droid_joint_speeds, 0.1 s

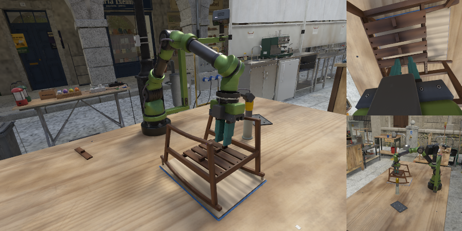R joints -11 35 -5 79 -28 78 71, 494 36 136, 2 -14 -99, -99 -12 0, 22. Camera 871 -317 416, -84 41 -35, 47 88 -9

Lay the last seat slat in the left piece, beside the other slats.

[0.21, -0.46, -0.01, 0.56, 0.08, -0.09, -0.27, 0.77]
